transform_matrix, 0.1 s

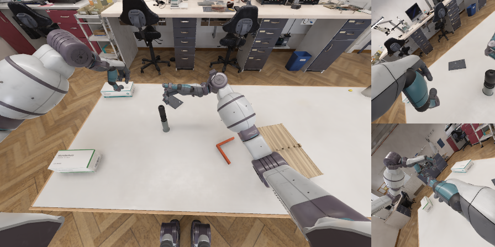R 579 73 289, -79 56 -25, 59 80 -10, 0, tips 83 118 99, 33 101 129, 7 105 138. L 687 326 314, 0 0 -100, -98 21 0, 14, tips 24 -34 133, 26 -83 135, 9 -54 92. Base. Camera 166 1 714, 59 1 -81, 2 -100 0
right matrix: -0.142 0.592 -0.794 0.579 0.228 0.800 0.555 0.073 0.963 -0.102 -0.248 0.289; gripper: 0.000; thumb: 0.083 0.118 0.099; index: 0.033 0.101 0.129; middle: 0.007 0.105 0.138
left matrix: -0.212 -0.977 0.004 0.687 -0.977 0.212 0.000 0.326 -0.001 -0.004 -1.000 0.314; gripper: 0.014; thumb: 0.024 -0.034 0.133; index: 0.026 -0.083 0.135; middle: 0.009 -0.054 0.092
base: 0.000 0.000 0.000

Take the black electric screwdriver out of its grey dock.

right matrix: -0.067 0.520 -0.852 0.578 0.102 0.853 0.512 0.112 0.993 -0.053 -0.110 0.302; thumb: 0.084 0.118 0.098; index: 0.032 0.101 0.130
left matrix: -0.212 -0.977 0.005 0.687 -0.977 0.212 -0.001 0.326 0.000 -0.005 -1.000 0.314; thumb: 0.024 -0.035 0.133
